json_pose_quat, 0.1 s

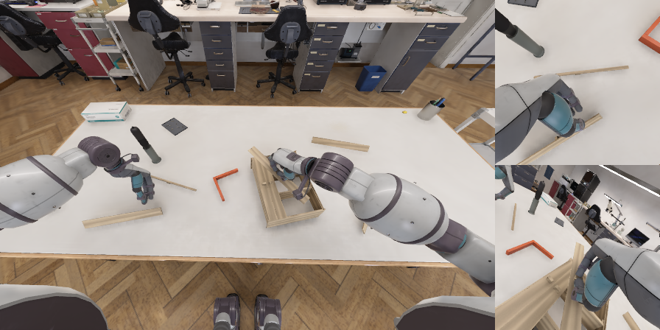R 538 -111 161, 22 9 -97, 80 56 23, 0, tips 24 45 133, 27 68 136, 9 56 79. L 454 432 72, -62 -16 -77, -76 -10 64, 17, tips 22 -39 153, 30 -77 154, 6 -77 154. Base. Camera 166 2 713, 59 1 -81, 2 -100 0
{"right": {"position": [0.538, -0.111, 0.161], "rotation": [0.076, 0.460, 0.880, 0.091], "gripper": 0.000, "thumb": [0.024, 0.045, 0.133], "index": [0.027, 0.068, 0.136], "middle": [0.009, 0.056, 0.079]}, "left": {"position": [0.454, 0.432, 0.072], "rotation": [0.277, 0.717, -0.609, -0.197], "gripper": 0.017, "thumb": [0.022, -0.039, 0.153], "index": [0.030, -0.077, 0.154], "middle": [0.006, -0.077, 0.154]}, "base": [0.000, 0.000, 0.000]}

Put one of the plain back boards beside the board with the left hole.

{"right": {"position": [0.537, -0.121, 0.151], "rotation": [0.062, 0.537, 0.838, 0.073], "thumb": [0.025, 0.050, 0.131], "index": [0.028, 0.063, 0.133]}, "left": {"position": [0.448, 0.442, 0.065], "rotation": [0.270, 0.728, -0.593, -0.216], "index": [0.030, -0.077, 0.155], "middle": [0.006, -0.076, 0.154]}}
